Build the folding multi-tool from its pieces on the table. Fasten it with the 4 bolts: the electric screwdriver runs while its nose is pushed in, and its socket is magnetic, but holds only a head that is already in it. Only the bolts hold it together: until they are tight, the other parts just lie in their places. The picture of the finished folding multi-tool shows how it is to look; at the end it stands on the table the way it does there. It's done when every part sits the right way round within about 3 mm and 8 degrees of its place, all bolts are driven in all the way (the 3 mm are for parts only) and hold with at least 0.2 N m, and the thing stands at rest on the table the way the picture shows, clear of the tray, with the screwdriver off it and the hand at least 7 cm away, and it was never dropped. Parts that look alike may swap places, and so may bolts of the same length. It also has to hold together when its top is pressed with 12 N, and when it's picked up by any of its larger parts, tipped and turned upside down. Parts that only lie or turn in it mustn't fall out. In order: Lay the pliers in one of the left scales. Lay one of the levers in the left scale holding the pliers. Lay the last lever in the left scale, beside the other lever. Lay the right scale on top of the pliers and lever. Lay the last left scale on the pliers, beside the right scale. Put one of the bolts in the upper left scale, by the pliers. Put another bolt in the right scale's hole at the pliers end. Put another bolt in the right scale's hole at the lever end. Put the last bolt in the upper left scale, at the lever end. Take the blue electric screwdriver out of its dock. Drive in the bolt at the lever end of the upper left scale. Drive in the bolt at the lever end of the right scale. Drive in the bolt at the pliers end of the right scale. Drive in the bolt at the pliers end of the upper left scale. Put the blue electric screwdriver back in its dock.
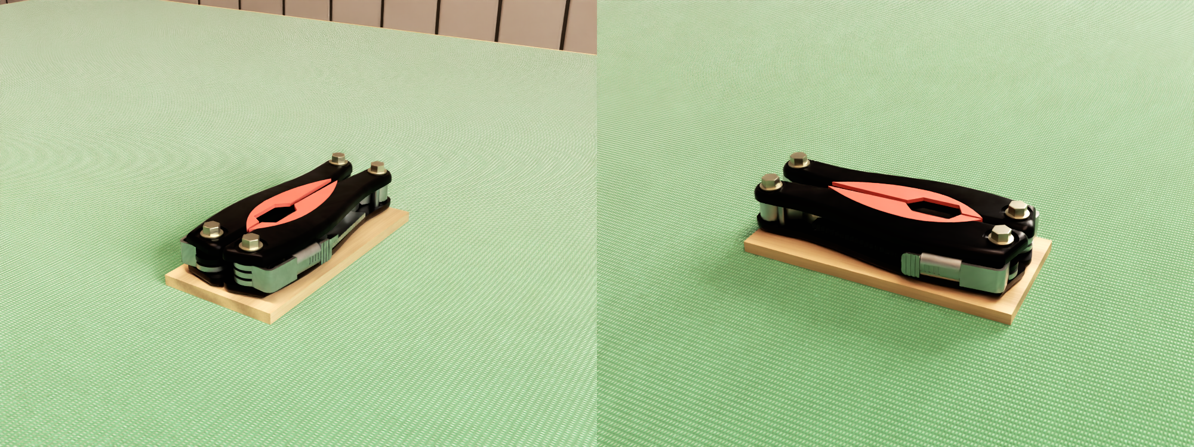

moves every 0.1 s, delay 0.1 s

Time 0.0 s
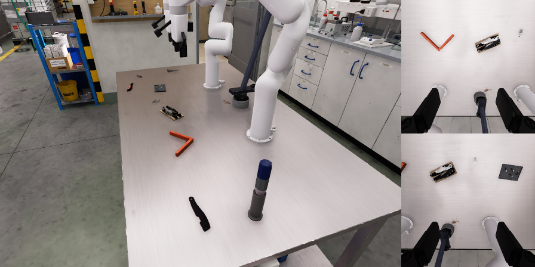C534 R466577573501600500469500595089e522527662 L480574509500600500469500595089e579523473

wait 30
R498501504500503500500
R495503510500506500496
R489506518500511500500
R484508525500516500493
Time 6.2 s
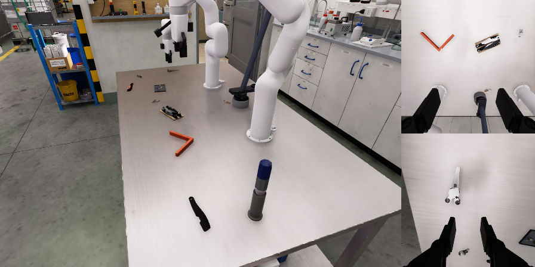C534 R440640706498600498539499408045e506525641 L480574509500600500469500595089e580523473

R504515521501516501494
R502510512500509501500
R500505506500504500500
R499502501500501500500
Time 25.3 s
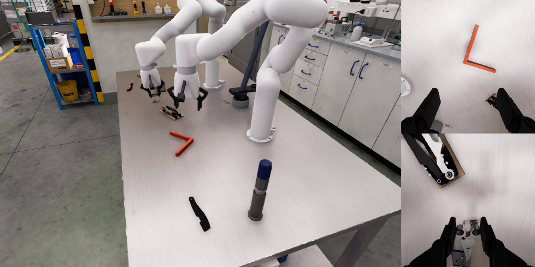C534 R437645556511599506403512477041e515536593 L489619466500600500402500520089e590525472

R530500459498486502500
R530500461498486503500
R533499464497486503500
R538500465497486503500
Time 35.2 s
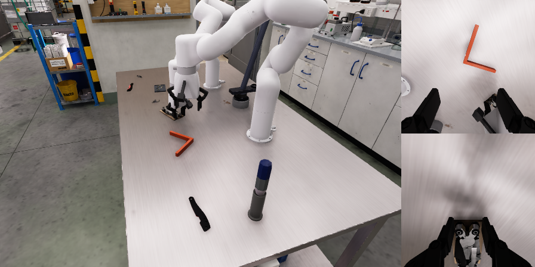C534 R473657520499600500425499434047e530540588 L489619466500600500402500520089e590525472

R500493500
R500490501
R501485501
R501483502
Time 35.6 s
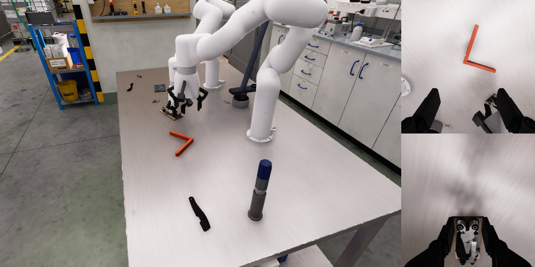C534 R474653520499600500425499434047e530538591 L489619466500600500402500520089e590525472

R500484500
R500490500
R500495500
hold
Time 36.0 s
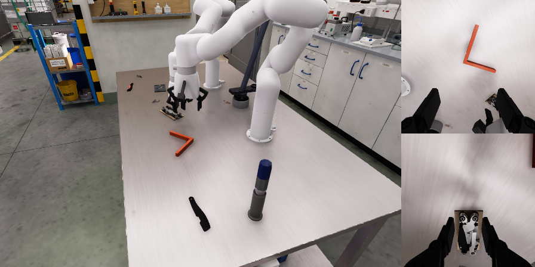C534 R473648520499600500425499434047e529536594 L489619466500600500402500520089e590525472

hold
R501500500
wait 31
R497499503
R493498507499501500500
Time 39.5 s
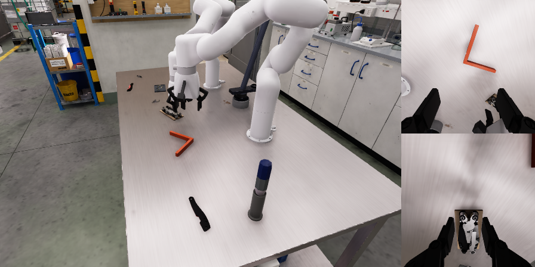C534 R474648520499600500425499434047e529536594 L489619466500600500402500520089e590525472

R486496515497504499500
R481494523496506498500
R474494531495507498500
R471495536495508497500
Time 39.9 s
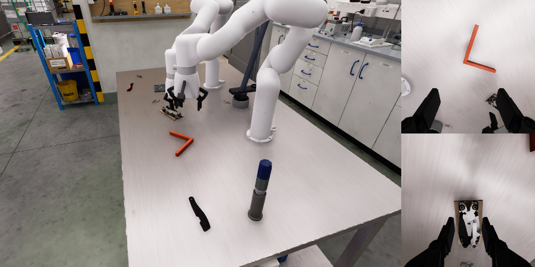C534 R468646526500600497422498438047e527533598 L489619466500600500402500520089e590525472

R468498539495508497500
R466499540494508497503
R466503543494509497503e487495513
R465506544494510496503
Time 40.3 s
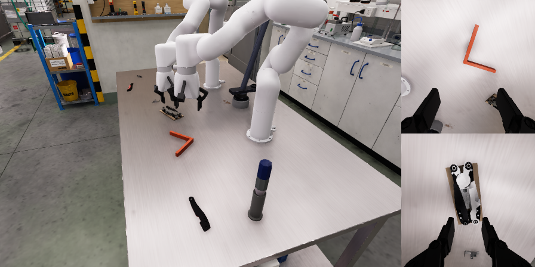C534 R455645543504599488415497448047e519528607 L489619466500600500402500520089e590525472

R467509542494509496496
R468510540495508496500
R473512535496507497500
R476512529496507497500
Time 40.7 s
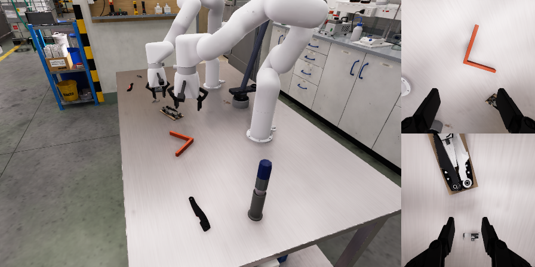C534 R440649561507597479408498460046e513528608 L489619466500600500402500520089e590525472

R481510522497505498500
R487505514498503499500
R494502506
hold
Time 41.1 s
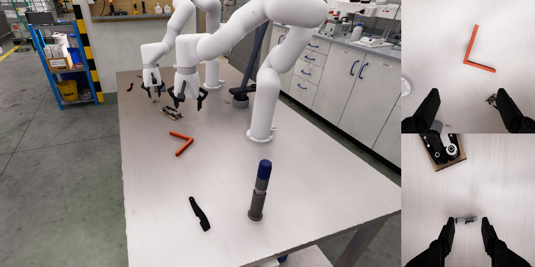C534 R431653571509596474405500467046e508531605 L489619466500600500402500520089e590525472

R499500500500500500500
hold
hold
hold
